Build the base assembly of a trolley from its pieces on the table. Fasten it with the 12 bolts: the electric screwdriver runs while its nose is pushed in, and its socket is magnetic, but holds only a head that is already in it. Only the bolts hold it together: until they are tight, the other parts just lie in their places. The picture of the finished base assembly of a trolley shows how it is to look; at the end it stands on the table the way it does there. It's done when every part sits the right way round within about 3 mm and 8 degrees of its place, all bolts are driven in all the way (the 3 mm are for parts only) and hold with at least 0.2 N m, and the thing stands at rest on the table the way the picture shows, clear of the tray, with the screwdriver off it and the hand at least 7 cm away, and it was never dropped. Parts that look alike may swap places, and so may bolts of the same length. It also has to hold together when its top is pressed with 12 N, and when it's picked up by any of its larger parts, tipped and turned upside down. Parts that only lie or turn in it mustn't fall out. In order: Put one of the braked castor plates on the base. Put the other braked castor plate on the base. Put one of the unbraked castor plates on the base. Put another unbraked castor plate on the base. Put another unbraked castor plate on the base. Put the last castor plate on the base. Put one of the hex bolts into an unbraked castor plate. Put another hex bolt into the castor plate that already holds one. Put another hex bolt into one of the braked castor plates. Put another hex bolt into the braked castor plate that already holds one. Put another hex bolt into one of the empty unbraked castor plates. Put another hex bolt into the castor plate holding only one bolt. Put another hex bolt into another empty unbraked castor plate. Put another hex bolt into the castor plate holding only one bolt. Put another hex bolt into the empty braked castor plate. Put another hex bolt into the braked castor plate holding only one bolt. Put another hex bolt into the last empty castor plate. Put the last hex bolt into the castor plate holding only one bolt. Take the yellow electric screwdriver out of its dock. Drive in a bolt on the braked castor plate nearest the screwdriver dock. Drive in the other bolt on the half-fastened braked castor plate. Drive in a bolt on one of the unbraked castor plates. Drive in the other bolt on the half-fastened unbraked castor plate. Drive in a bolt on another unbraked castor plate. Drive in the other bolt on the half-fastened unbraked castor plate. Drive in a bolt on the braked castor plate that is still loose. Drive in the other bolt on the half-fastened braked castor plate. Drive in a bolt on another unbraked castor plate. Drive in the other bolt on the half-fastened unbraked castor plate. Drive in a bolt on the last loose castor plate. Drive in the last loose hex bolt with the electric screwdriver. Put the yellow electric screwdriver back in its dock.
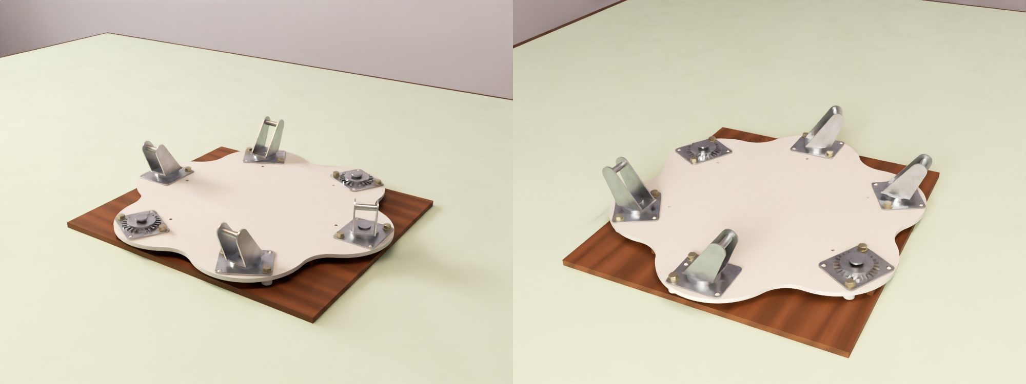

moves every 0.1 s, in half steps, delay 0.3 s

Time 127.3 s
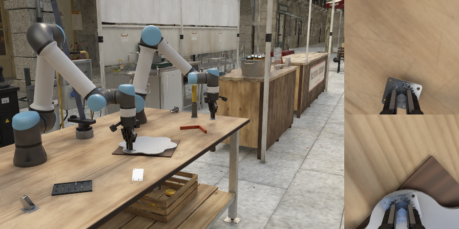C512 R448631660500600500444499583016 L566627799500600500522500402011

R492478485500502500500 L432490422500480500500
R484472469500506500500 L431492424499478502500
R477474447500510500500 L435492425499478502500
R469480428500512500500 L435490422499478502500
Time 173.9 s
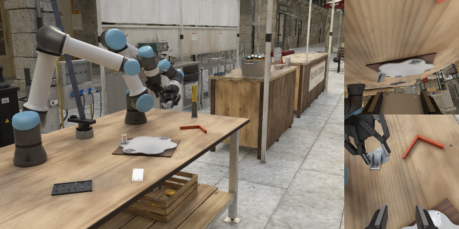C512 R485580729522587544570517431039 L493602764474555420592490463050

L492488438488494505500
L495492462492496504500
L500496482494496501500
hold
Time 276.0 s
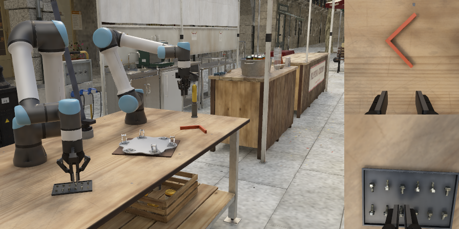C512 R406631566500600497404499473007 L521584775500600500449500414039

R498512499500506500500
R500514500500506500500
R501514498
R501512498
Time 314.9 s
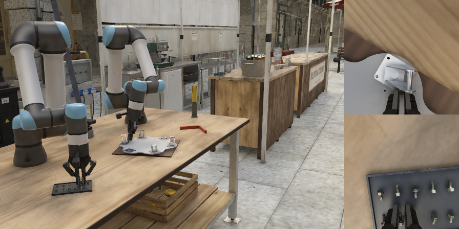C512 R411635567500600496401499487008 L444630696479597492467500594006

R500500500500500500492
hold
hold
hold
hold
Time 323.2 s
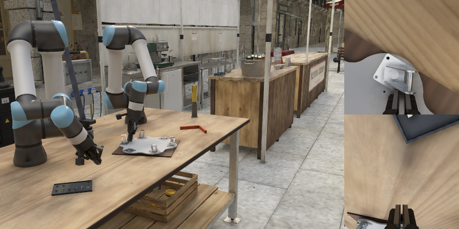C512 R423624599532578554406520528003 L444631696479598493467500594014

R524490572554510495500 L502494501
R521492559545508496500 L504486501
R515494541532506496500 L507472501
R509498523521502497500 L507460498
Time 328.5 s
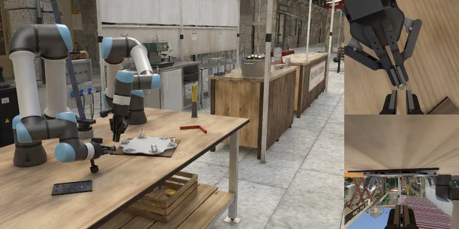C512 R433621626549524584413500550003 L437611630483598486437500578012

L500508500
L500506500
hold
hold
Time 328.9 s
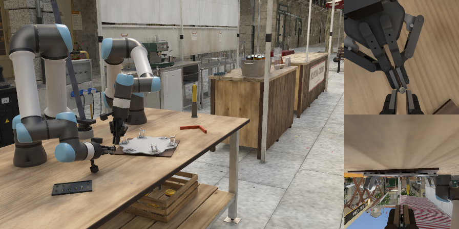C512 R433621626549524584413500550003 L437614630483598486437500578012

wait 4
L500500500500500500488
hold
hold
hold
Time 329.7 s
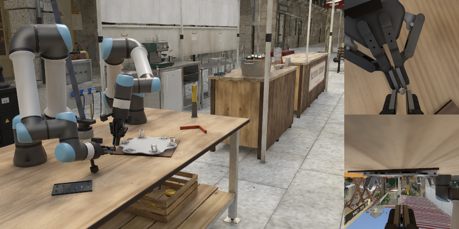C512 R433621626549524584413500550003 L437615630483598486437500578012

hold
hold
hold
hold
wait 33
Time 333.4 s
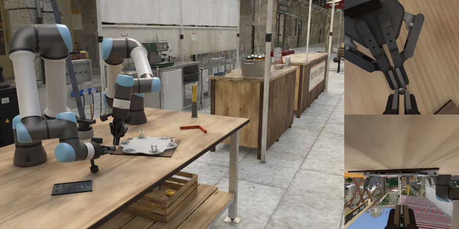C512 R433621626549524584414499550003 L436615630483598486437500578006

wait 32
R500500500500500500514
R500500500500500500506
hold
hold
hold
hold
hold
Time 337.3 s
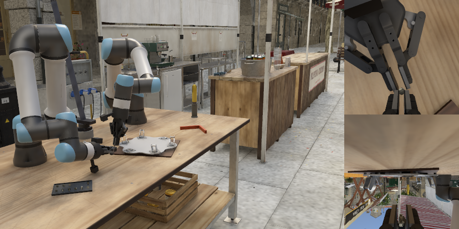C512 R433621626549524584414499550012 L437615630483598486437500578006

R497498495
R493496486498500499500 L500496500
R488494477492498494500 L502490504502496501500
R484494469483494486500 L499484510503486500500
R481496463472488474500 L496486523507470501500
R482500459460482464500 L493488536511452499500
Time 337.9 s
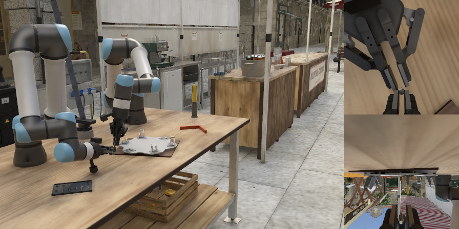C512 R432621625549524584414500550012 L437615630483598486437500578006

R485504459448474456500 L497496547514434499500
R485504459443468453497 L495502553515422497500
R485506459442464451500 L493506559515416497500
R485508459442462451500 L489504561514412496500
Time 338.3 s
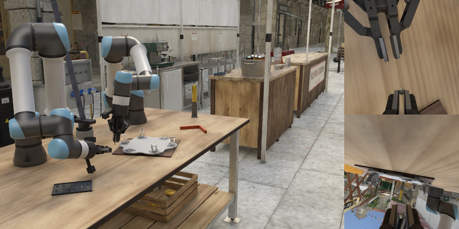C512 R428620617547532582412526540012 L436612635486598487421496561006

R485508459445458454500 L489506561512412495500
R485506456445454457500 L490508562512412495500
R485506456444452458500 L491506560509412492500
R485506456447450461500 L491502558506414492500
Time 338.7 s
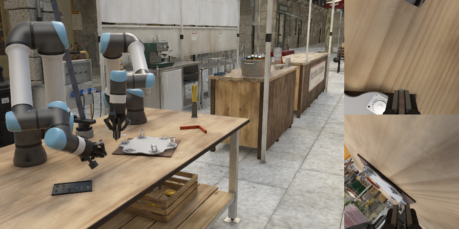C512 R425622608542551575424565498008 L435613648495599491400495502006

R485504459450446463500 L494504557505414491500
R485504459450442466500 L497506557503414490500
R483506458450440469500 L494506557500414487500
R485506456452438470500 L493506559499412486500
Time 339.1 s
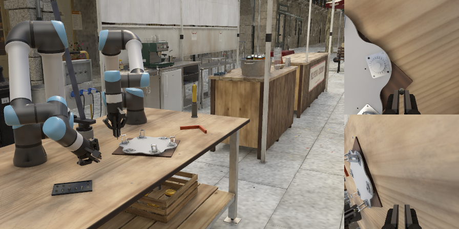C512 R421623598536568565459573446008 L433614661504600497421501439006

R486504457455434473500 L492508556496414486500
R485504459457432477500 L493512552496420486500
R485504459459430481500 L494520545495432488500
R485504459462430484500 L495528535496450489500
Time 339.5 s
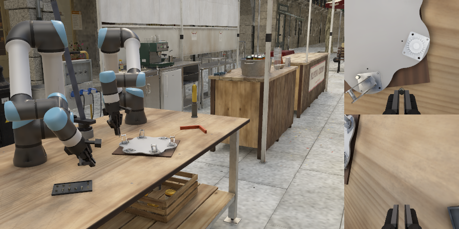C512 R417624589528581551508551414008 L432615674513599502476505403006

R485504459462428486500 L495536522498470493500
R486504457462426489500 L495538512500486497500
R487504456465424492500 L498530506
R486504457469424497500 L499516502
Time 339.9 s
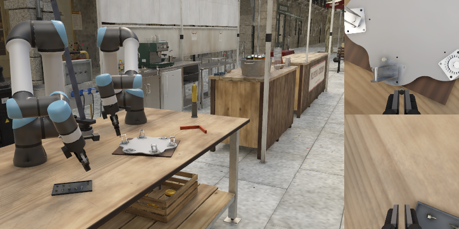C512 R414625580518591536559520422008 L431620684520598507527501404006

R485506459472424500500 L500508500
R485508462473430501500
R487514469479440503500
R491518480486458504500
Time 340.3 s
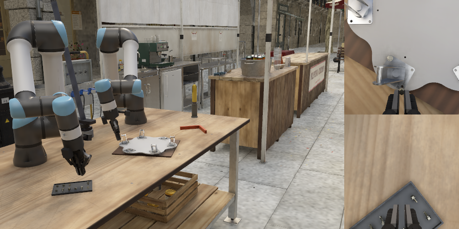C512 R410626570507598519594500465008 L430626686521597508533501406006

R496518489490476502500
R500514497494490501500
R500508500
R499504502
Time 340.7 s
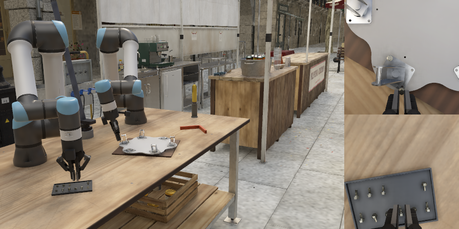C512 R407628563500600506600499509008 L430626686521597508533500405006

R499500502500500500500
R500500500
hold
hold
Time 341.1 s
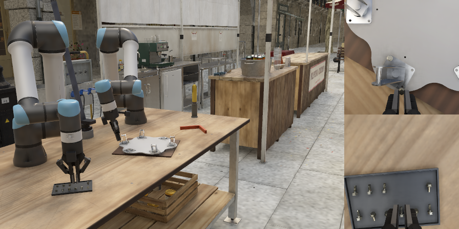C512 R407630563500600503599500513008 L430626686521597508532500405006

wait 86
R500502500500496500500 L500502500
R500506497500492500500 L501506498
R500514497500490500500 L500508500
R500518497500488500500 L499510502
R500518497500490500500 L500508500
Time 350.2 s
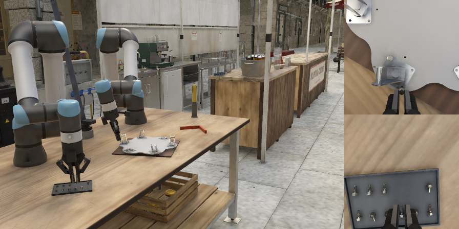C512 R407630563500600504599500515008 L430626686521597508532500405006

R500514497 L500506500
R500508497 L500504500
R500506500 L500504500
R499504502 L500504500
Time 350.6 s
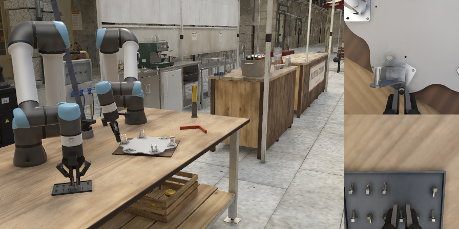C512 R407634562499600504597500522008 L430628686521597508532501405006

L500506500
R500500500 L500504500
hold
hold
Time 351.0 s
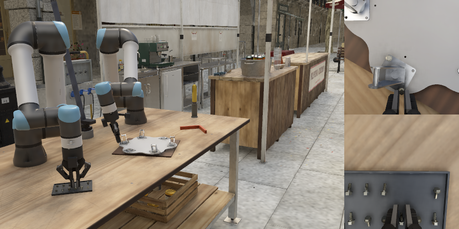C512 R407635562499600504597500523008 L430629686521597508532500405006

hold
hold
hold
hold
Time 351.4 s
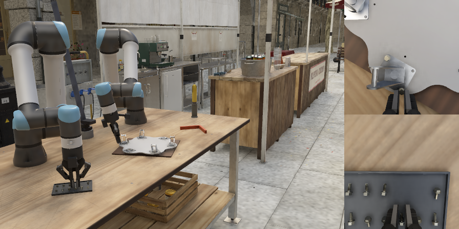C512 R407635562499600504597500523008 L430630686521597508532501405006

hold
R500500500500498500492
hold
hold
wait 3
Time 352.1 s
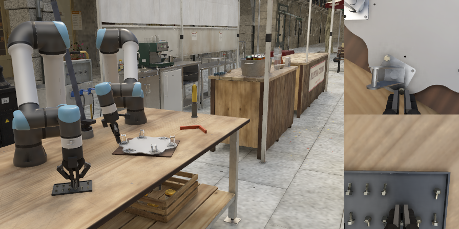C512 R407635562499600504597500523003 L430630686521597508532500405006

R500498500
R500494500
R500486500
R500480500
R500476500
R500480500
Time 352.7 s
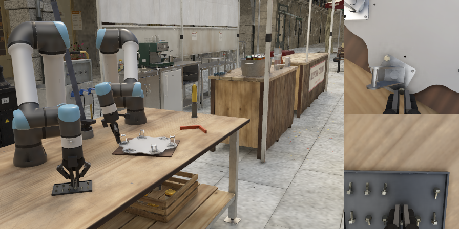C512 R407634562499600504597500523003 L430630686521597508532501405006

R500488500
hold
hold
hold
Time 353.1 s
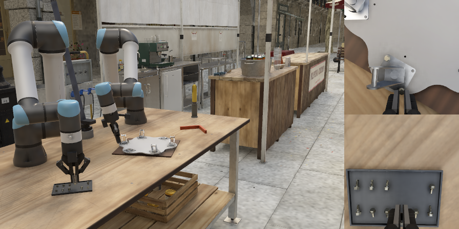C512 R407630562499600503597500523003 L430630686521597508532501405006

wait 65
R499496502500504500500
R501490506503510500500 L500502500
R504486514507522498500
R509486523513538497500 L500504500
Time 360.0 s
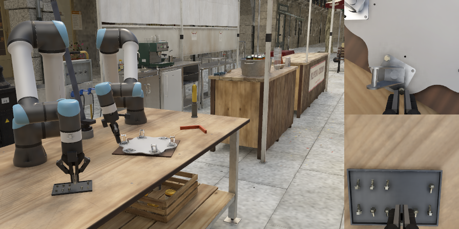C512 R407630562499600504597500523003 L430630686521597508532500405006

R514488533518554497500 L500504500
R518492541523568498500 L500504500498500499500
R518494544526576500500
R517494545529578503500 L500502500
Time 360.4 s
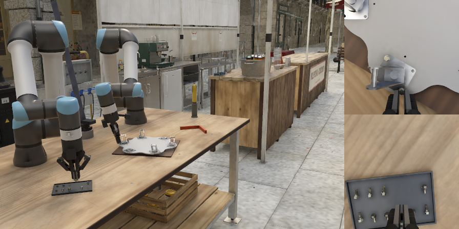C512 R408627565501600508600498506003 L430630686521597508532501405006

R517496548533578507500
R517498548535576508500 L500502500500500500514
R517498545537574512500 L500502500500500500505
R520498545538574516500
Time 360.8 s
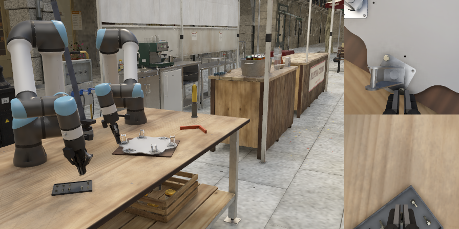C512 R412626574510597523588502452003 L430631686521597507532500405006

R520498545539572519500
R520496545540570520500
R518494547543568523500 L498496499
R517494548545566527500 L498488499
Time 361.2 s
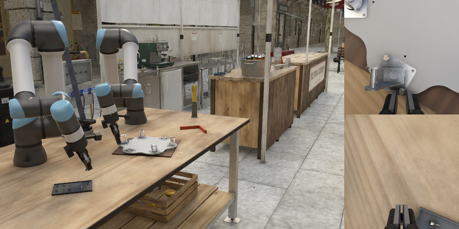C512 R416625584520590539547527416003 L430631686522597507533500405011

R518496547547564531500 L497476497
R518496544548560532500 L494466495
R517498545551558535500 L492458488500506503500
R517498545550554537500 L493454481502516504500
